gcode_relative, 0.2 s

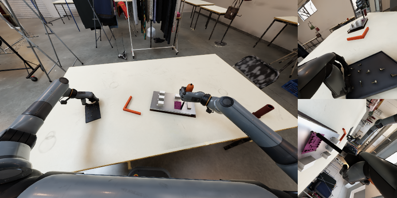R 570 -184 174, 96 25 -10, -26 96 -6, 0, tips 38 57 106, 24 36 71, 6 35 70, -12 32 65. L 551 429 3, -10 -16 -98, -57 82 -8, 4, tips 17 -32 107, 25 -60 109, 6 -44 75, -13 -40 67. Base. Camera 126 2 601, 64 2 -77, 4 -100 0

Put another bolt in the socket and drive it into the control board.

T1 G91 G1 X0.6 Y-0.1 Z0.9
T2 G91 G1 X0.0 Y0.0 Z0.0 A0.0 B0.0 C0.0 S2.3
T2 M100 (thumb) 0.0 -1.6 -0.2
T2 M100 (index) 0.0 1.1 0.0
